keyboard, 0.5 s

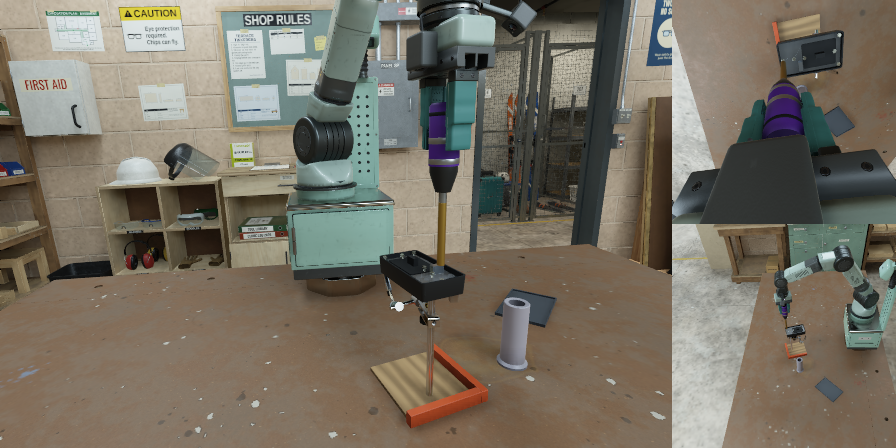R 131 10 443, 0 100 1, -35 0 94, 36. Camera 391, -1 24 97, 100 4 0

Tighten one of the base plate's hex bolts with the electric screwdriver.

> d1 f6 x10
